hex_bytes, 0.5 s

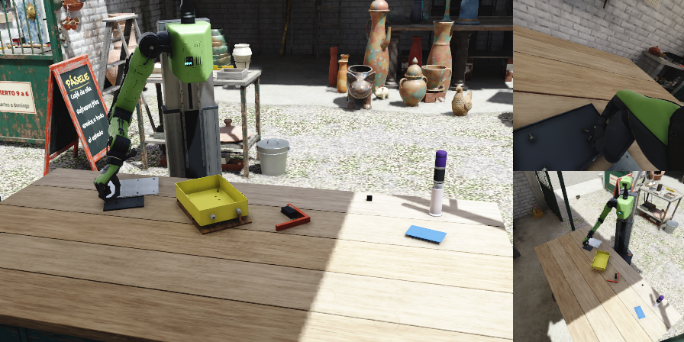R -573 821 1819, 17 97 -17, -67 -1 -74, 0, tips 18 41 105, 19 54 107, 6 44 66, -10 42 58. Base. Camera 1590, -1 37 93, 100 3 0

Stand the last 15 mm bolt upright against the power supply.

800800800800800800FFF80C7F380D800800800800800800800800800800800800
